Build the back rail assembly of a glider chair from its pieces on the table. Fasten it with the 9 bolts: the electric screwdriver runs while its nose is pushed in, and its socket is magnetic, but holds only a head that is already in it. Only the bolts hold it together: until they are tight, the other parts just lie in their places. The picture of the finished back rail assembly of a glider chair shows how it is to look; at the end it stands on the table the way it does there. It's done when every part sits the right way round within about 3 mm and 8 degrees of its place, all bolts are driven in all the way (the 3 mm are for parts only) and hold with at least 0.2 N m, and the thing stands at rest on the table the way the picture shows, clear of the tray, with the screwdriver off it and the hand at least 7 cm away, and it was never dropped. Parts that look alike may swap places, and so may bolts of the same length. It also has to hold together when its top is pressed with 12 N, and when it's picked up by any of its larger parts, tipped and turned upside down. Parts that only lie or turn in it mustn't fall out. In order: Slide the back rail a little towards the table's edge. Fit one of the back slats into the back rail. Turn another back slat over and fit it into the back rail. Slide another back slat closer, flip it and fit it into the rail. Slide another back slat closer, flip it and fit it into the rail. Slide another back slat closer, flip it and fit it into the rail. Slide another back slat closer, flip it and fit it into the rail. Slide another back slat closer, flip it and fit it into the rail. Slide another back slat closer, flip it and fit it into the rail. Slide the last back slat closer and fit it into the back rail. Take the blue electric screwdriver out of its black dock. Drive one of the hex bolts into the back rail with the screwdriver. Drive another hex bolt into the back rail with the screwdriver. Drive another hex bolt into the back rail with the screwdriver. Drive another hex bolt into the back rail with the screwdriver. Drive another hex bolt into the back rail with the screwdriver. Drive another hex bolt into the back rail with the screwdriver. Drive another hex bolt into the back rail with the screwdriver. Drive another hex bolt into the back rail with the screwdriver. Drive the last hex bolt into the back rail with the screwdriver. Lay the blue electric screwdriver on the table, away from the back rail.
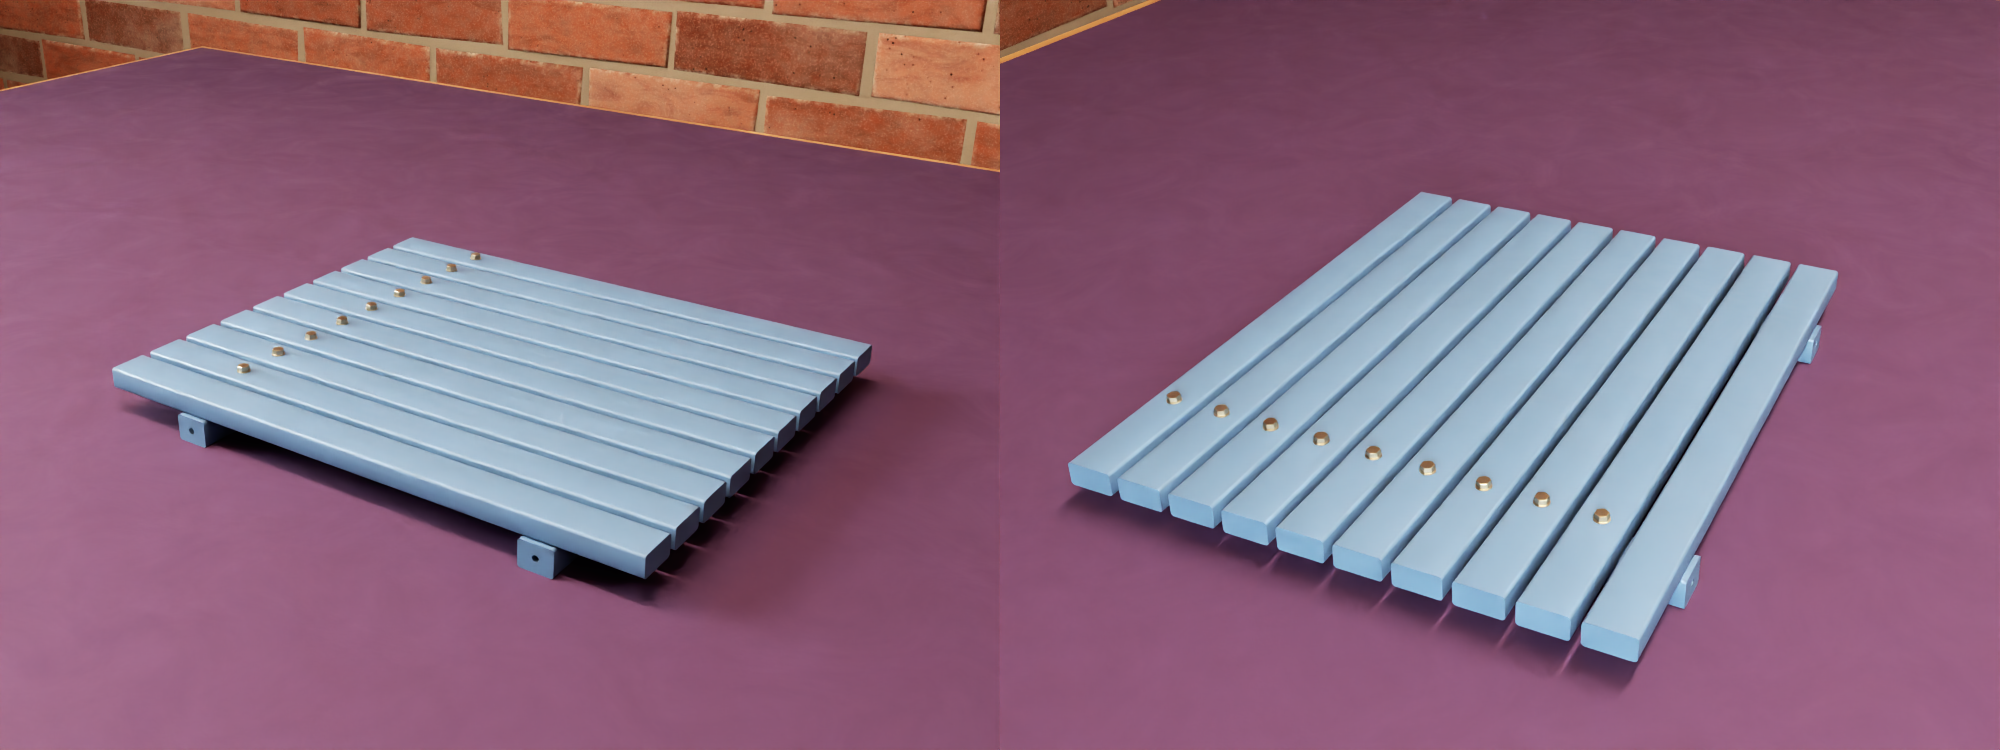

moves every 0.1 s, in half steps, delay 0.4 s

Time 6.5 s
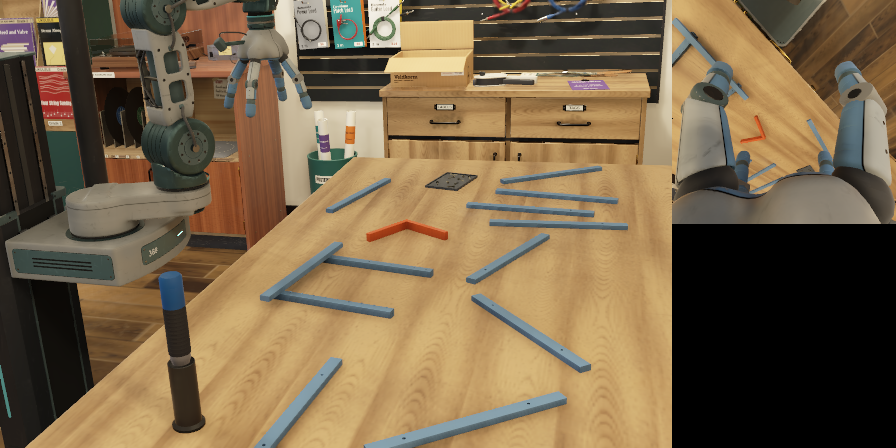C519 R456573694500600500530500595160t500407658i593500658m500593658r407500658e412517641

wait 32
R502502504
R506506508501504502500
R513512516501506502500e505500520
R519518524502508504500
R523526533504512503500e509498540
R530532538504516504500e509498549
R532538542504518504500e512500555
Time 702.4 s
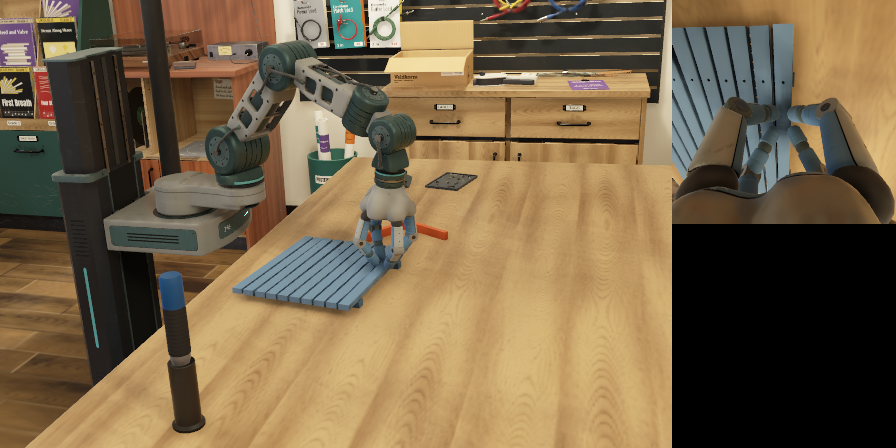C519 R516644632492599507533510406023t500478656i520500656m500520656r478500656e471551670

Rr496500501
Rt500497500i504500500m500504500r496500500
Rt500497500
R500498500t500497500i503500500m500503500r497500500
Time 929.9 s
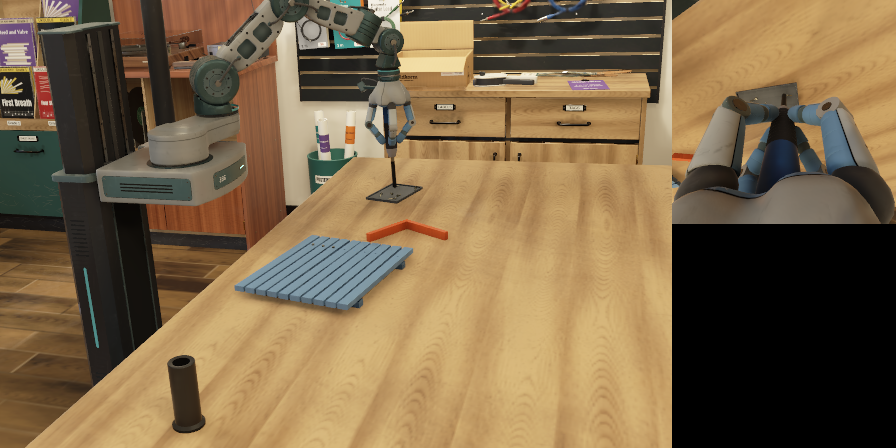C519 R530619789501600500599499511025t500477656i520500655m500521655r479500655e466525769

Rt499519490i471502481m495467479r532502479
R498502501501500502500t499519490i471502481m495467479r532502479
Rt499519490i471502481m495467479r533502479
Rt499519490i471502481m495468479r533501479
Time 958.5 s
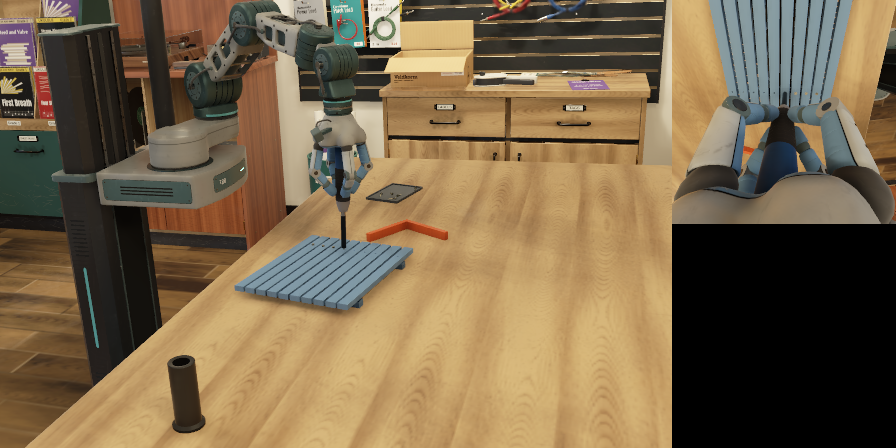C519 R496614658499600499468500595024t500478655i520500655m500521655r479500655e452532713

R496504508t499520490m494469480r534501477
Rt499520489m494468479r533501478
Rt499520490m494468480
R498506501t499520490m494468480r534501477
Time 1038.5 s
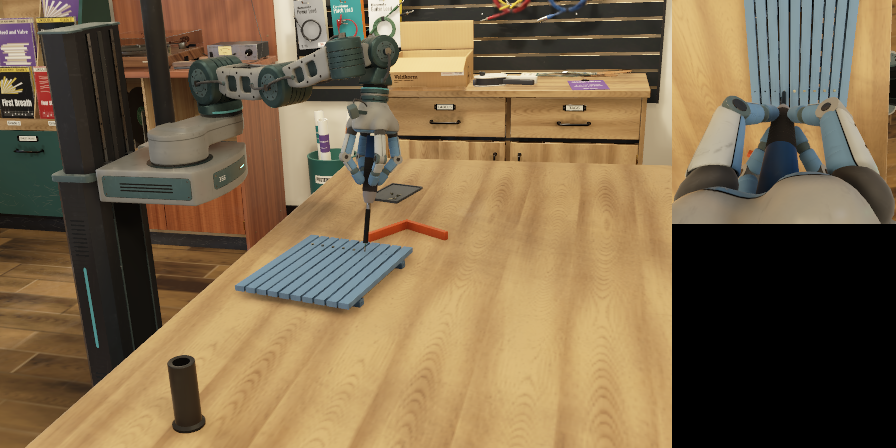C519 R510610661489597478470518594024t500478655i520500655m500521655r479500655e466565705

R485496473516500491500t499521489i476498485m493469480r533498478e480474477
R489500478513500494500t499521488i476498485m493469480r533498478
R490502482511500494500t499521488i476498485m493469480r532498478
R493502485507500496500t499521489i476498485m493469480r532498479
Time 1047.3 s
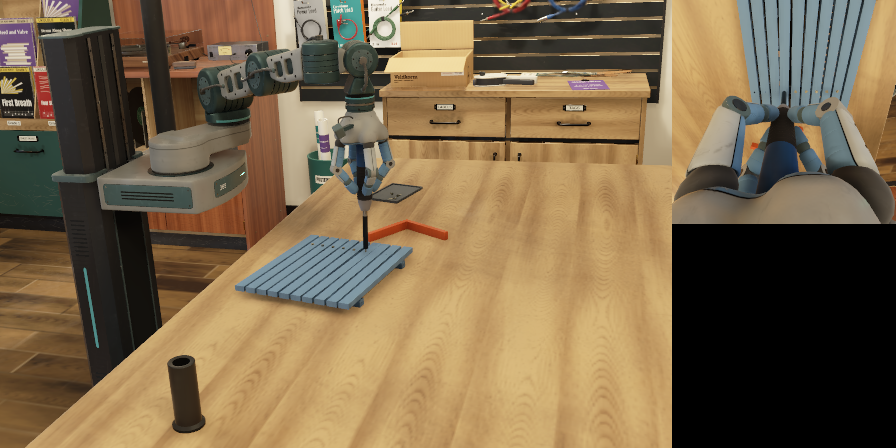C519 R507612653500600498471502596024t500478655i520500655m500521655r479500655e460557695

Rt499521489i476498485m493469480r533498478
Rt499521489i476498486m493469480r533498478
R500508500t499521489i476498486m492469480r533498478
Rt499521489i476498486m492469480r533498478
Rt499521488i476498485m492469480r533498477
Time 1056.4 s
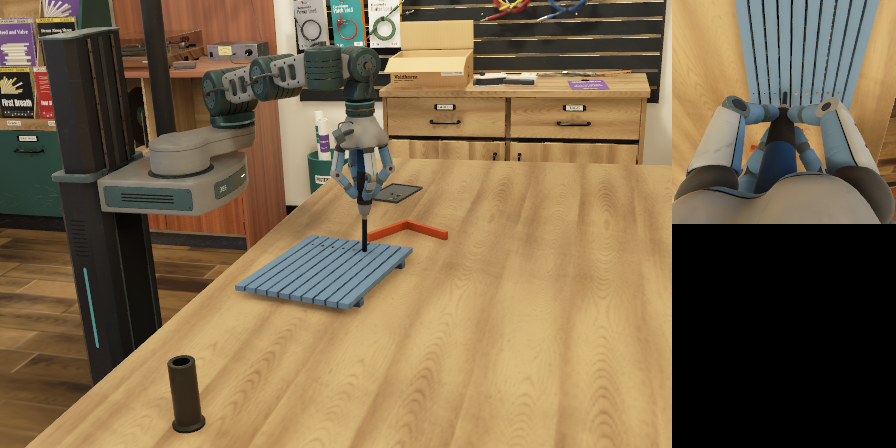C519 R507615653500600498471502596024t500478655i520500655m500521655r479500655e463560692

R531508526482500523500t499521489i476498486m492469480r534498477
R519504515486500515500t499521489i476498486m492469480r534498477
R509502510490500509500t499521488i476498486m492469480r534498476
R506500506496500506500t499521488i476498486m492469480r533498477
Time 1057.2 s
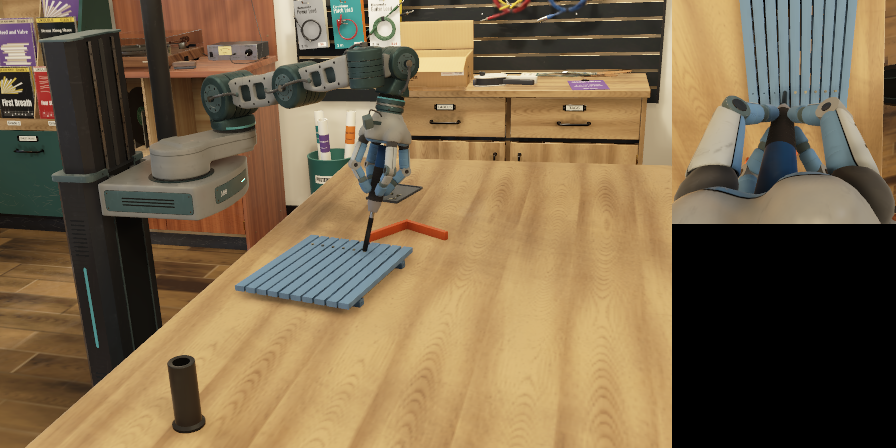C519 R514615659478596482470511595025t500478655i520500655m500521655r479500655e475566700

R500486500t499521488i476498486m492469480r533498477
R500478500t499521488i476498486m492469480r533498477
R500476500t499521488i476498486m492469480r534498477
Rt499521489i476498486m492469480r534498477
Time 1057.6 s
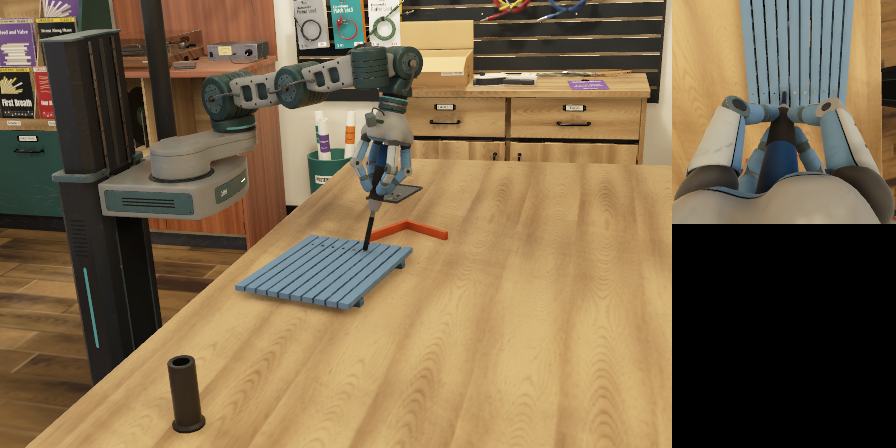C519 R514615660477595480470512595025t500478655i520500655m500521655r479500655e476566700

Rt499521489i476498486m492469480r534498477
Rt499521488i476498486m492469480r533498477
Rt499521488i476498486m492469480r533498477
Rt499521488i476498486m492469480r534498477
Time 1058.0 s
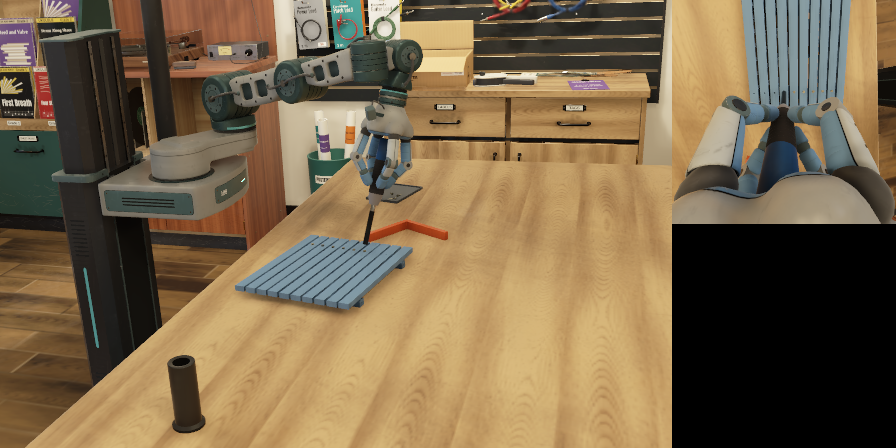C519 R514611660477595480469512594025t500478655i520500655m500521655r479500655e476562701

Rt499521489i476498486m492469480r534498477
Rt499521489i476498486m492469480r534498477
Rt499521488i476498486m492469480r533498477
Rt499521488i476498486m492469480r533498477
Rt499521489i476498486m492469480r534498477
Rt499521489i476498486m492469480r534498477
Rt499521489i476498486m492469480r534498477
Rt499521488i476498486m492469480r533498477
Rt499521488i476498486m492469480r533498477
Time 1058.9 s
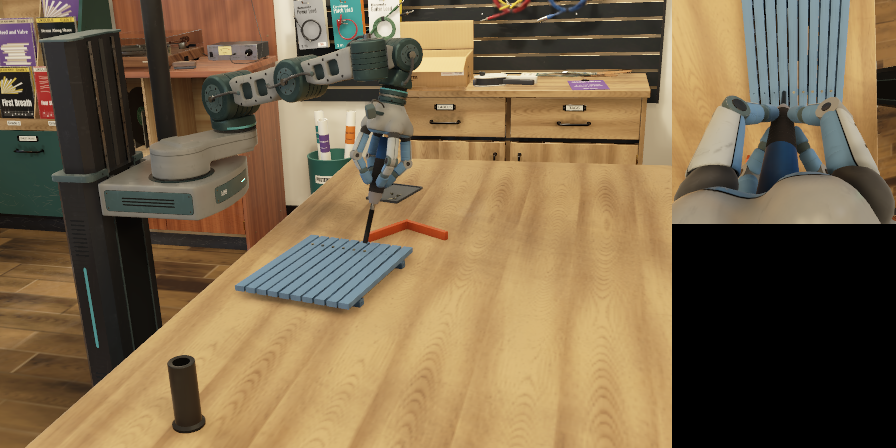C519 R514611660477595480470512594025t500478655i520500655m500521655r479500655e476562701

Rt499521489i476498486m492469480r534498477
Rt499521489i476498486m492469480r534498477
Rt499521489i476498486m493469480r534498477
Rt499521488i476498486m493469480r533498477
Rt499521488i476498486m493469480r533498477
Rt499521489i476498486m493469480r534498477
Rt499521489i476498486m493469480r534498477
Rt499521489i476498486m493469480r534498477
Rt499521488i476498486m493469480r533498477
Rt499521488i476498486m493469480r533498477
Rt499521489i476498486m493469480r534498477
Rt499521489i476498486m493469480r534498477
Rt499521489i476498486m493469480r534498477
Rt499521489i476498486m493469480r533498478
Rt499521489i476498486m493469480r533498478
Rt499521489i476498486m493469480r534498477
Rt499521489i476498486m493469480r534498477
Rt499521489i476498486m493469480r534498477
Rt499521488i476498486m493469480r533498477
Rt499521489i476498486m493469480r533498478
R501494508499504498500t499521489i476498486m493469480r534498477
R502488518499512496500t499521489i476498486m493469480r534498477
R504480532498520494500t499521489i476498486m493469480r534498477
R508474544496526493500t499521489i476498486m493469480r533498477
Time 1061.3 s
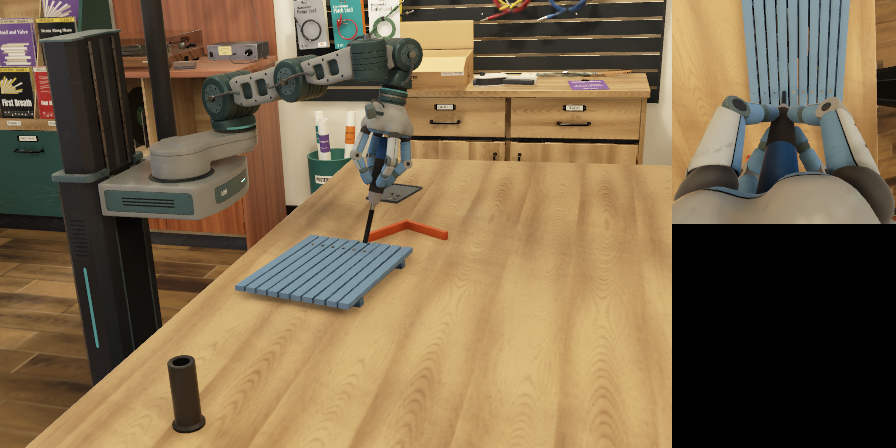C519 R514611660477595480470512594025t500478655i520500655m500521655r479500655e476562701

R508468556494536489500t499521489i476498486m493469480r533498477
R510466568494546487500t499521489i476498486m493469480r534498477
R512468582493554485500t499521489i476498486m493469480r534498477
R514472594495562485500t499521489i476498486m493469480r534498477
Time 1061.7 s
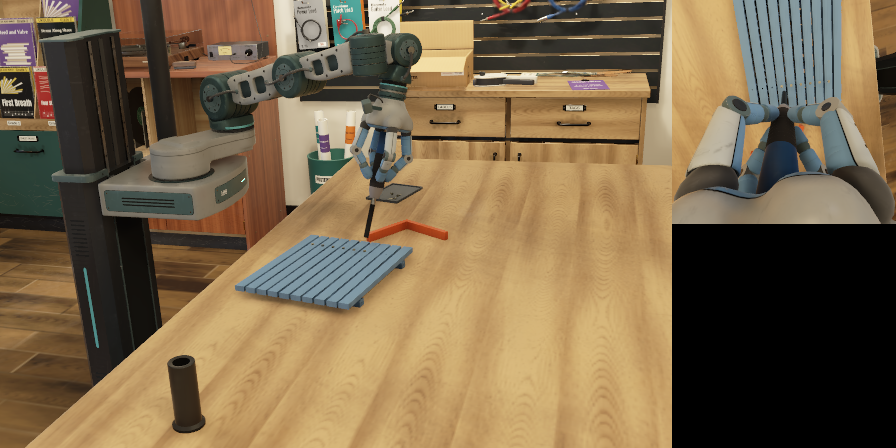C519 R515608664478596482480514597025t500478655i520500655m500521655r479500655e475560703

R514478603494566483500t499521489i476498486m493469480r534498477
R512482603494568483500t499521489i476498486m493469480r534498477
R512486603495568485500t499521489i476498486m493469480r534498477e475500567
R512490603495568485500t499521489i476498486m493469480r534498477
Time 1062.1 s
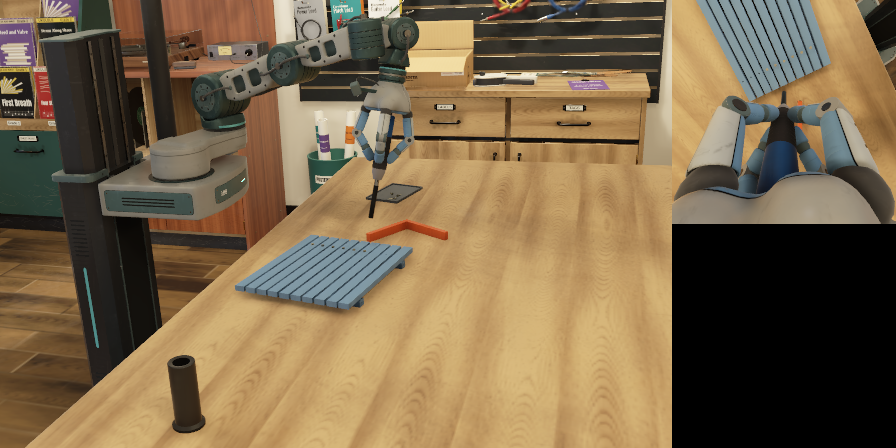C519 R518602680481597484516519597025t500478655i520500655m500521655r479500655e472555714

R513496605496568487500t499521489i476498486m493469480r534498477
R513498605498568486500t499521489i476498486m493469480r534498477
R513502605498568488500t499521489i476498486m493469480r534498477
R511506606500568487500t499521489i476498486m493469480r534498477e484500554
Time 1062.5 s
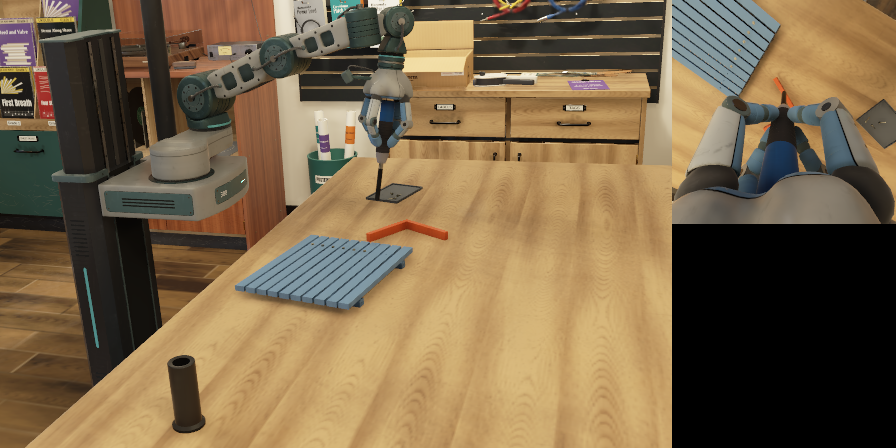C519 R520599702486598488563518576025t500478655i520500655m500521655r479500655e466552727

R511510606500568487500t499521489i476498486m493469480r534498477
R510512602501570489500t499521489i476498486m493469480r534498477
R512518601501568491500t499521489i476498486m493469480r534498477e489510550
R513524599501566491500t499521489i476498486m493469480r534498477
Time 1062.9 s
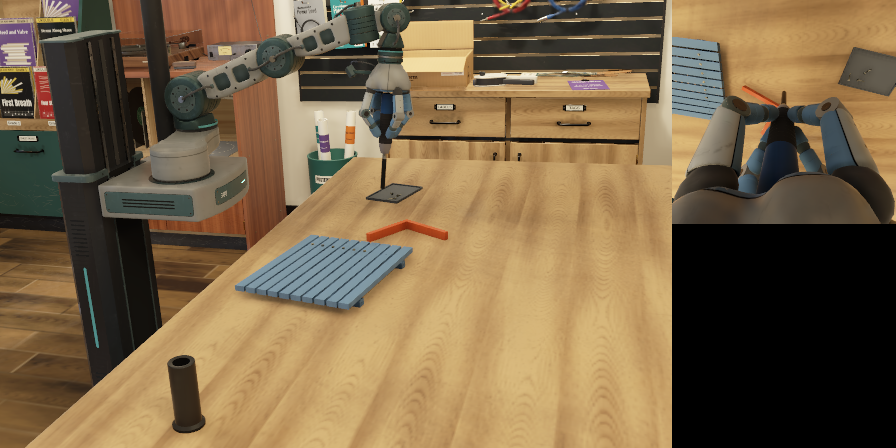C519 R523599724491599492593511535025t500478655i520500655m500521655r479500655e463554740

R511526591501560491500t499521489i476498486m493469480r534498477e491512543
R509528579504552492500t499521489i476498486m493469480r534498477
R508526565504542494500t499521489i476498486m493469480r534498477
R508524550503534495500t499521489i476498486m493469480r534498477
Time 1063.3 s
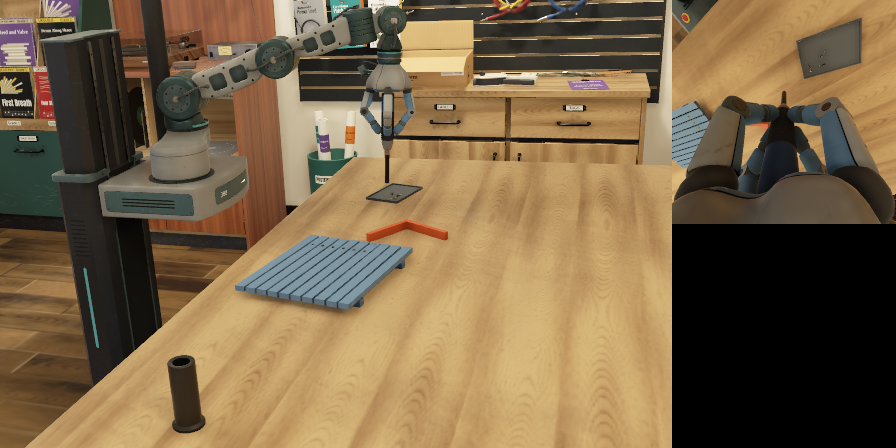C519 R526603746495600496599504486025t500478655i520500655m500521655r479500655e460556751

R506520538501526497500t499521489i476498486m493469480r534498477
R504516530501520497500t499521489i476498486m493469480r534498477
R502512520501514497500t499521489i476498486m493469480r534498477
R501506515501510497500t499521489i476498486m493469480r534498477
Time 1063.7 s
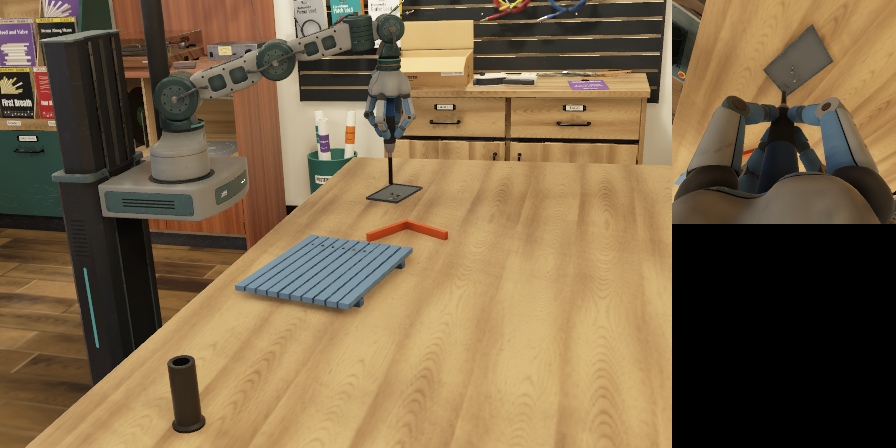C519 R528609762499600498587500451025t500478655i520500655m500521655r479500655e458558759

R501502510501508497500t499521489i476498486m493469480r534498477
R500502506t499521489i476498486m493469480r534498477e502508506
R499500503500502500500t499521489i476498486m493469480r534498477
R500498500t499521489i476498486m493469480r534498477
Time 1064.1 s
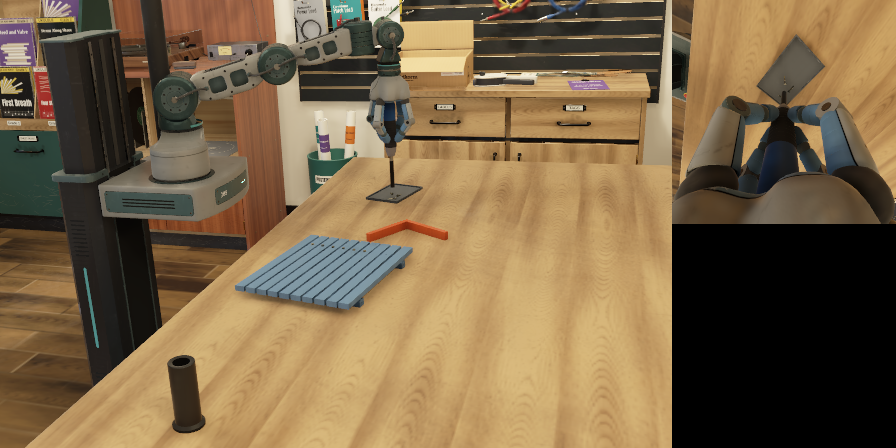C519 R529613768500600499580499440025t500478655i520500655m500521655r479500655e458562763

Rt499521489i476498486m493469480r534498477
Rt499521489i476498486m493469480r534498477
Rt499521489i476498486m493469480r534498477
Rt499521489i476498486m493469480r534498477
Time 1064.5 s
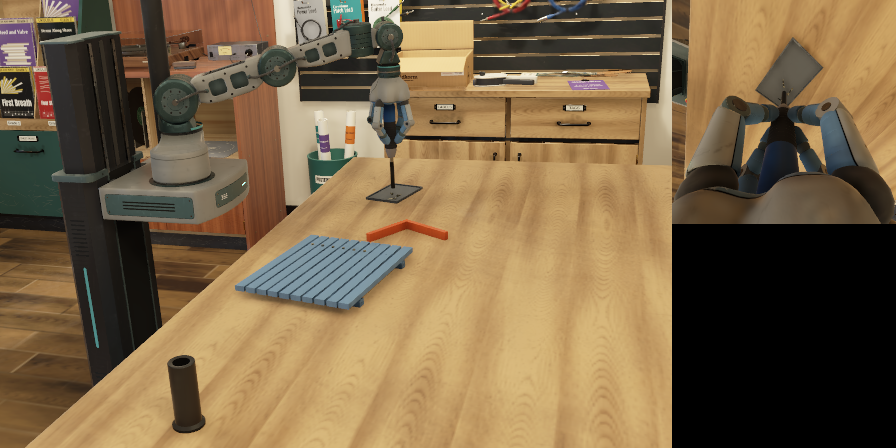C519 R529614769501600500578499437025t500478655i520500655m500521655r479500655e458563764

Rt499521489i476498486m493469480r534498477
Rt499521489i476498486m493469480r534498477
Rt499521489i476498486m493469480r534498477
Rt499521489i476498486m493469480r534498477
Rt499521489i476498486m493469480r534498477
Rt499521489i476498486m493469480r534498477
Rt499521489i476498486m493469480r534498477
Rt499521489i476498486m493469480r534498477
Rt499521489i476498486m493469480r534498477
Rt499521489i476498486m493469480r534498477
Rt499521489i476498486m493469480r534498477
Rt499521489i476498486m493469480r534498477
Rt499521489i476498486m493469480r534498477
Rt499521488i476498485m493469479r534498477
Rt499521488i476498485m493469479r534498477
Rt499521488i476498485m493469479r534498477
Rt499521488i476498485m493469479r534498477
Rt499521488i476498485m493469479r534498477
Rt499521488i476498485m493469479r534498477
Rt499521489i476498486m493469480r533498478
Rt499521489i476498486m493469480r533498478
Rt499521489i476498486m493468480r534498477
Rt499521489i476498486m493468480r534498477
Rt499521489i476498486m493468480r534498477
Rt499521489i476498486m493468479r534498477
Rt499521489i476498486m493468479r534498477
Rt499521489i476498486m493468479r534498477
R500500500t499521489i476498486m493468479r534498477
R499506504t499521489i476498486m493468479r534498477
R499512509501500502500t499521489i476498486m493468479r534498477
R497514509t499521489i476498486m493468479r534498477
R498512507t499521489i476498486m493468479r534498477
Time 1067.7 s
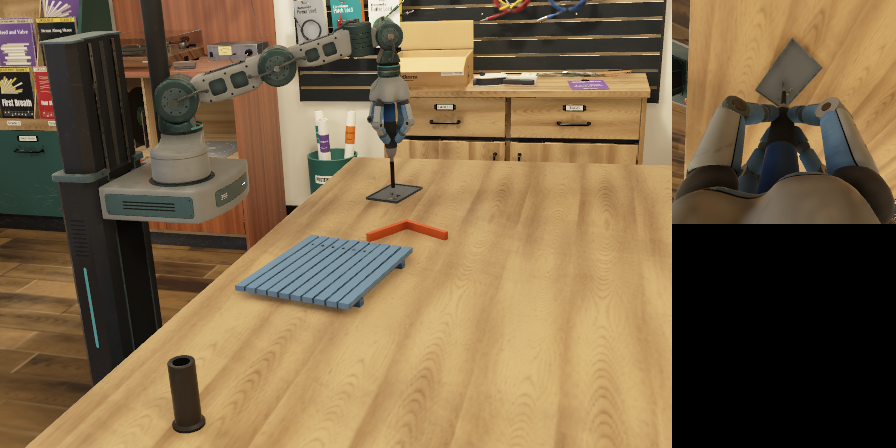C519 R529613769501600500578499437025t500478655i520500655m500521655r479500655e458563764

R499508503t499521489i475498486m493468479r534498477e498496501
R499506503t499521489i475498486m493468479r534498477e496486501
R500506500t499521489i475498486m493468479r534498477e495482504
R499506498t499521489i475498485m493468479r534498477
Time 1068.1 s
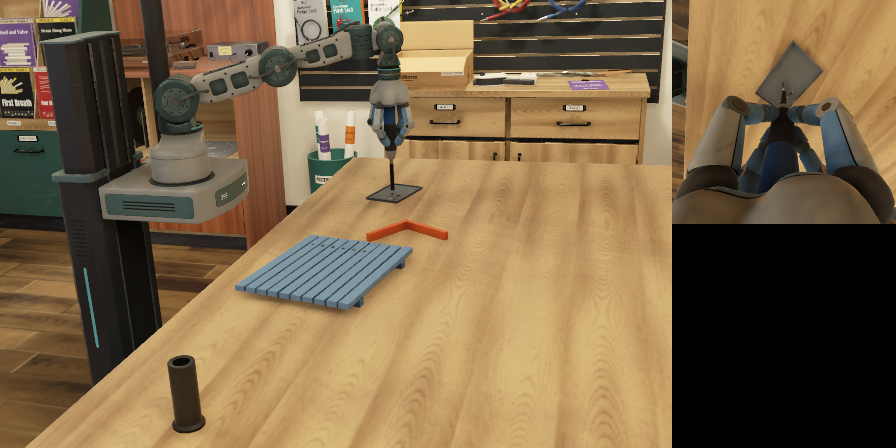C519 R529616771500600500578500437025t500478655i520500655m500521655r479500655e458563765

R499504498t499521489i475498485m493468479r534498477
R500504500500502500500t499521489i475498485m493468479r533498478
R500504506500506500500t499521489i475498485m493468479r533498478
R501504510500508500500t499521489i475498485m493468479r533498478
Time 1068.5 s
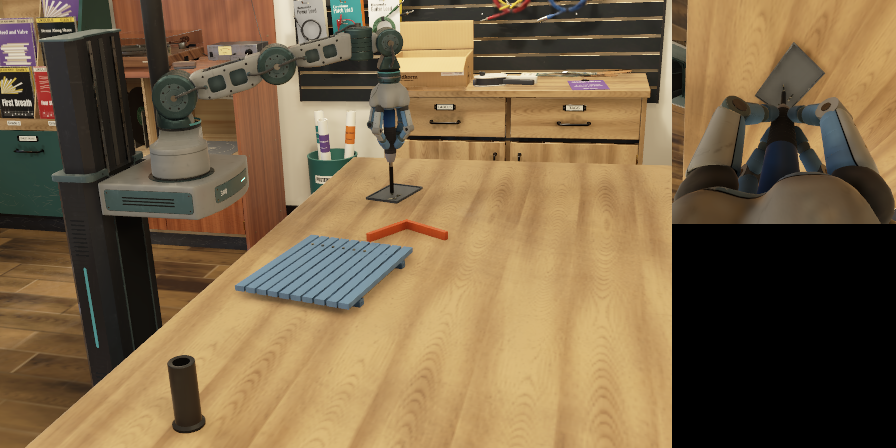C519 R529618771500600500578500437025t500478655i520500655m500521655r479500655e457561765

R500502513500510500500t499521489i475498485m493468479r533498478
R501502515500512500500t499521489i475498485m493468479r532498479e503506516
R499502517500514500500t499521489i475498485m493468479r531498480
R500504519500512500500t499521488i475498485m493469479r532498479
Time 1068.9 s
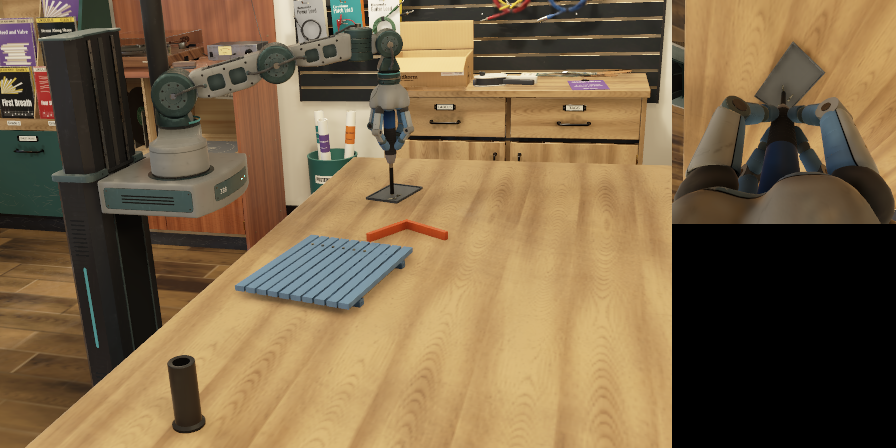C519 R529618772500600500577500436025t500478655i520500655m500521655r479500655e457561765

R500502519500514500500t499521489i475498485m493469480r532498479
R500502519500514500500t499521489i475498485m493469480r532498479
R500502521501516502500t499521489i475498485m493469480r532498479
R500502521501516502500t499521489i475498485m493469480r532498479
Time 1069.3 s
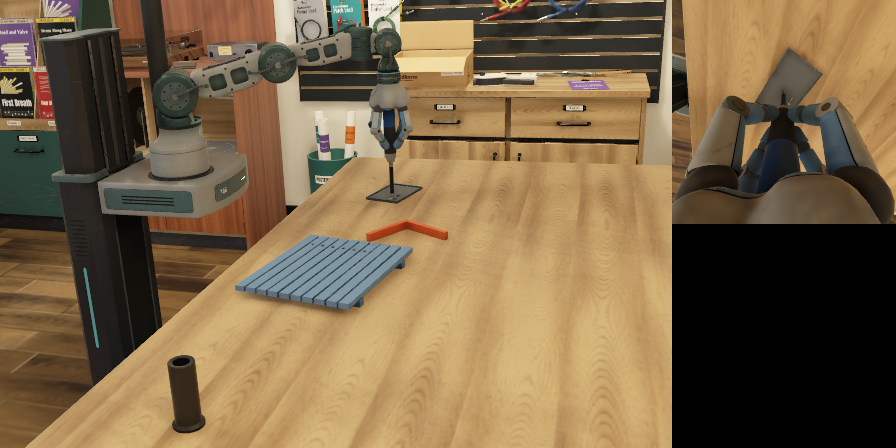C519 R529619775500600500571500430025t500478655i520500655m500521655r479500655e458561768

R500504521500516500500t499521489i475498485m493469480r532498479
R500502521502516499500t499521489i475498485m493469480r532498479
R499502523502514499500t499521488i475498484m493469479r532498479
R500502521500514500500t499521489i475498485m493469480r532498479
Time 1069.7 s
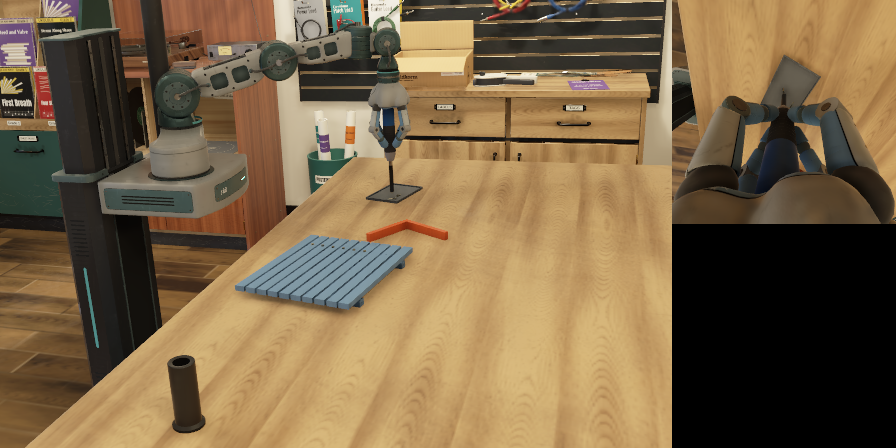C519 R529618778500600499563499423025t500478655i520500655m500521655r479500655e458560771

R499502521500516500500t499521488i475498485m493469480r532498479
R500502519503516501500t499521488i475498485m493469480r532498479
R502502518503514501500t499521488i475498485m493469480r532498479
R501502516500512500500t499521488i475498485m493469480r532498479
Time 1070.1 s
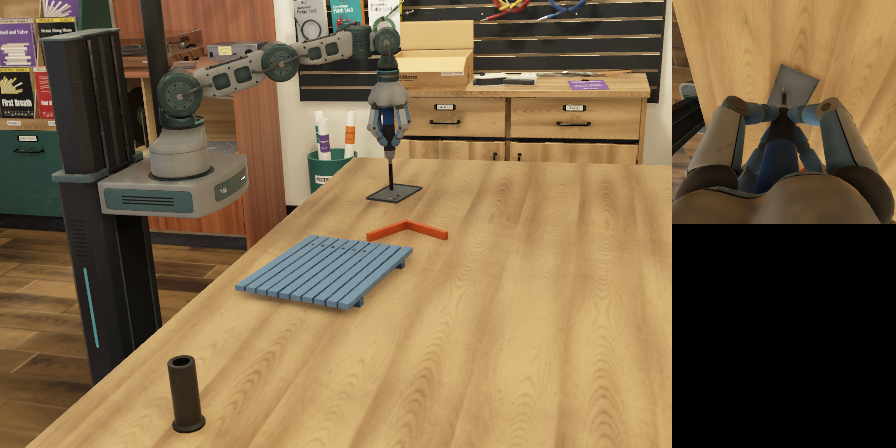C519 R529619783500600499554500416025t500478655i520500655m500521655r479500655e458561773

R499502517500512500500t499521488i475498485m493469480r532498479
R499502515502512499500t499521488i475498485m493469480r532498479
R500502513502512499500t499521488i475498484m493469480r532498478
R499502511500510500500t499521488i475498485m493469480r532498479
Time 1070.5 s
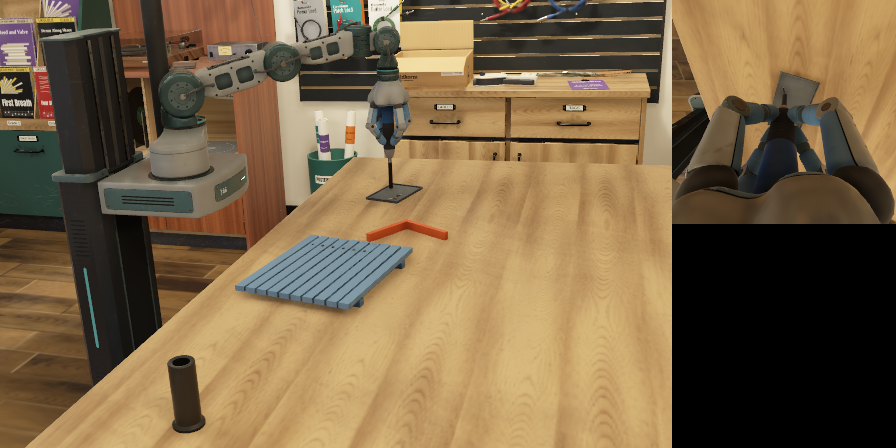C519 R529619787500600500545500411025t500477655i520500655m500521655r479500655e459562775

R501502508t499521488i475498485m493469480r532498479
Rt499521488i475498485m493469480r532498479
R500502500503500501500t499521488i475498484m493469480r532498479
Rt499521488i475498484m493469480r532498479
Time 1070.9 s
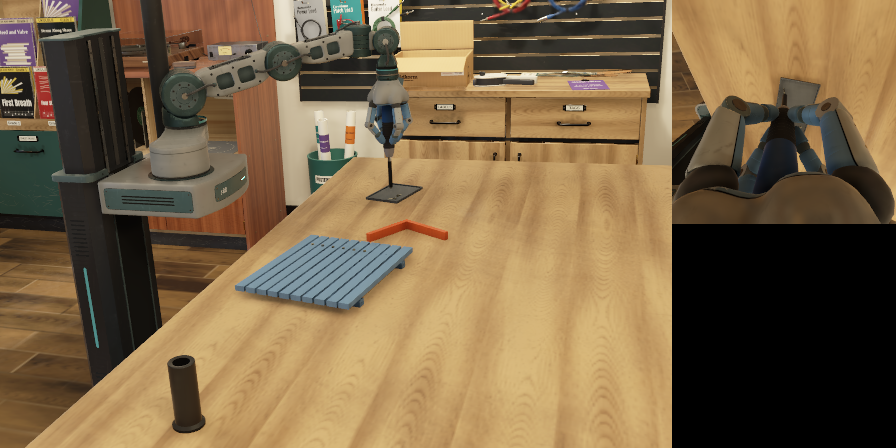C519 R529619790500600499537499407025t500478655i520500655m500521655r479500655e459562777

Rt499522488i475498484m493469480r532498479
Rt499522488i475498484m493469480r532498479
Rt499522488i475498484m493469480r532498479
Rt499522488i475498484m493469480r532498479
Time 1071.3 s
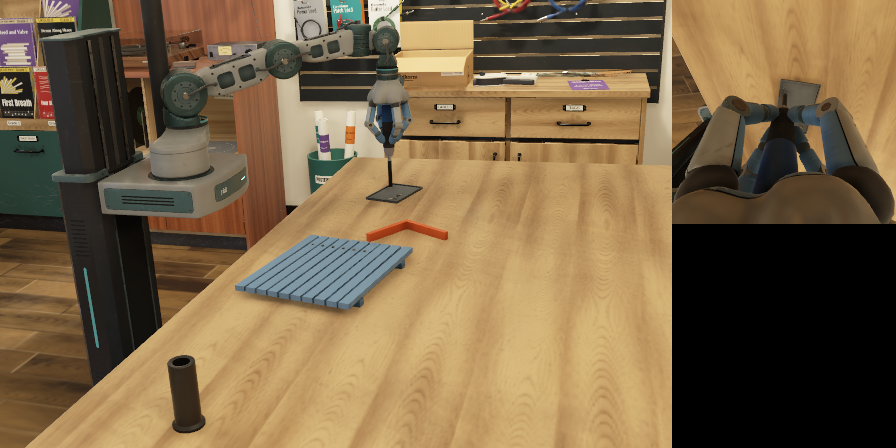C519 R529619790500600499535499406025t500477655i520500655m500521655r479500655e460561778

Rt499522488i475498484m493469480r532498479
Rt499522488i475498484m493469480r532498479
Rt499522488i475498484m493469480r532498479
Rt499522488i475498484m493469480r532498479e498510492
Rt499522488i475498484m493469480r532498479
Rt499522488i475498484m493469480r532498479e497512484
Rt499522488i475498484m493469480r532498479
R500500500502506499500t499522488i475498484m493470480r532498479e500512487
R501500502502522499500t499522488i475498484m493470480r532498479
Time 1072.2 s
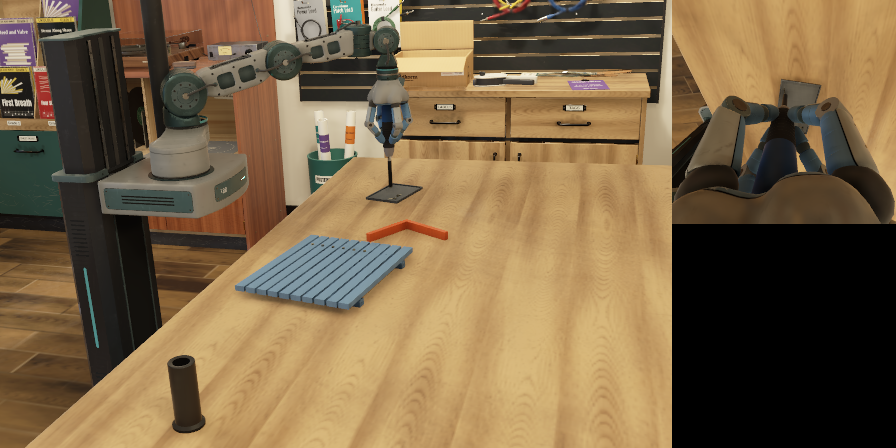C519 R529619791500600499535499406025t500478655i520500655m500521655r479500655e459561777

R501500502500536500500t499522488i475498485m493470481r532498479
R499500503500542500500t499522488i475498485m493469481r532498479
R499500503500536500500t499522488i475498485m493469481r532498479
R498498501500520500500t499522488i475498485m493469481r533498479
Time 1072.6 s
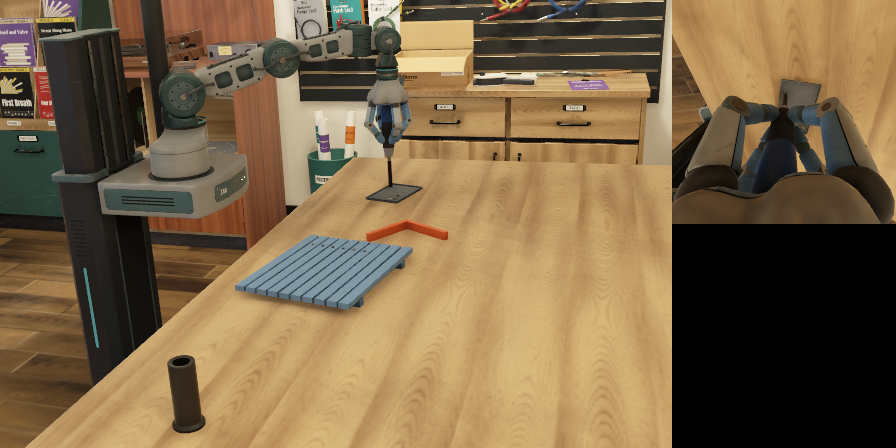C519 R529619790500600499533499406025t500478655i520500655m500521655r479500655e459559775

R500494500t499522488i475498485m493469481r533498478
R500490500t499522488i475498485m493469481r533498478
R502486493502500499500t499521488i475498485m493469480r534498477e500492481
R500486481507498496500t499521488i475498485m493469480r534498477
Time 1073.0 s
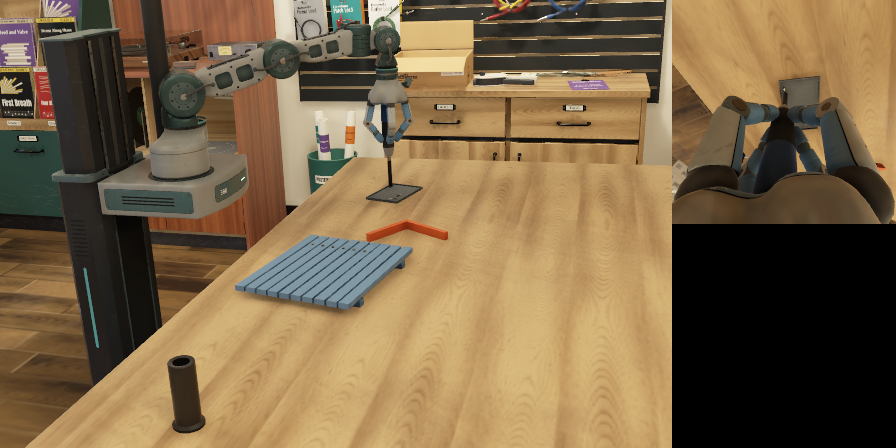C519 R529618791500600499507499400025t500478655i520500655m500521655r479500655e459560776

R491488473517496493500t499521488i475498484m493469480r534498477
R481490468526492489500t499521488i474498484m493469480r533498477
R473492456534490487500t499521488i474498484m493469480r534498477
R471496442539488483500t499521488i474498484m493469480r534498477
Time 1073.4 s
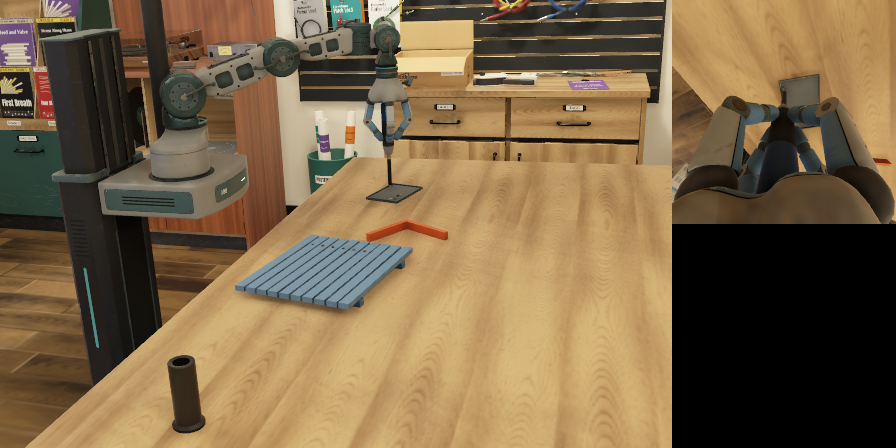C519 R529617791500600499505499400025t500478655i520500655m500521655r479500655e458558775

R468504433546486479500t499521488i474498484m493469480r534498477e452476404
R467516424553484475500t499521489i474498485m493469480r533498478
R465528419555484469500t499521489i474498485m493469480r533498478e469502392
R466542421555484468500t499521489i474498485m493469480r534498478e488512397
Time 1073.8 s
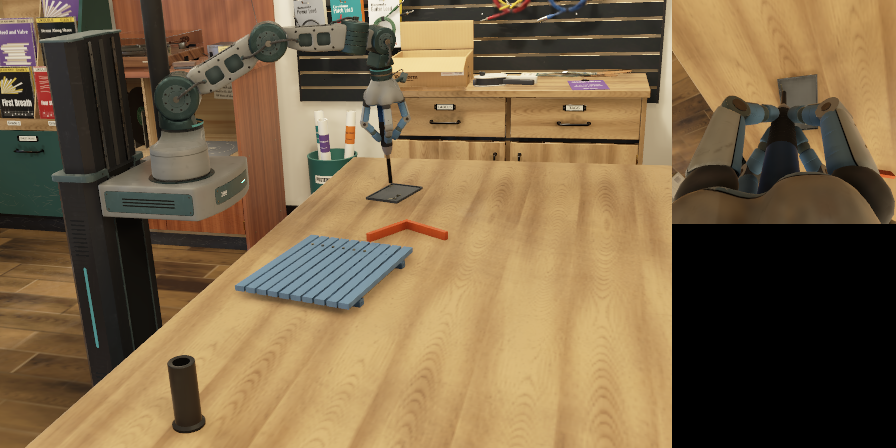C519 R526616784507599514510514401024t500478655i520500655m500521655r479500655e452546762

R470544432551486469500t499521489i474498484m493469480r534498477e510526402
R475546443545490471500t499521489i474498484m493469480r534498477e527542409
R481546454539492473500t499521489i474498484m493469480r533498478e533554420
R484544465532494477500t499520489i474498484m493469480r533498478
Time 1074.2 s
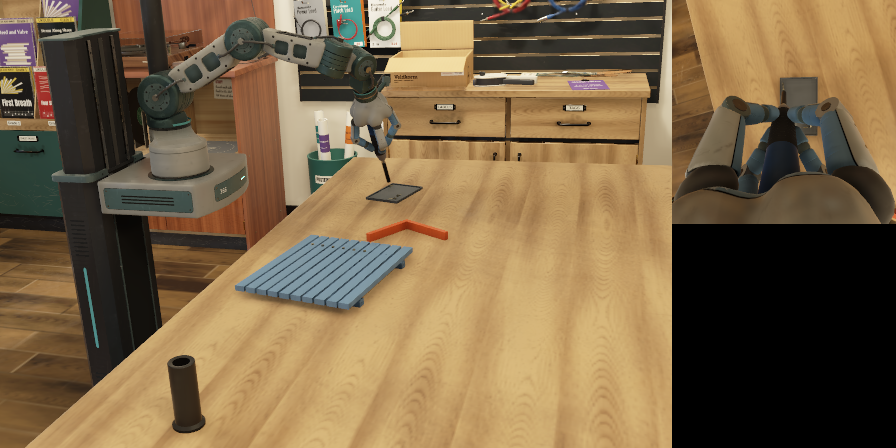C519 R520620770521585548525543413024t500478655i520500655m500522655r479500655e443543742

R489534472525496481500t499520489i474498484m493469480r533498478e528556443
R491526480518496486500t499520489i474498484m493469480r534498477
R493522485514498491500t499520489i474498484m493469480r534498477
R495516491511498494500t499520489i474498484m493468480r533498478e515524474
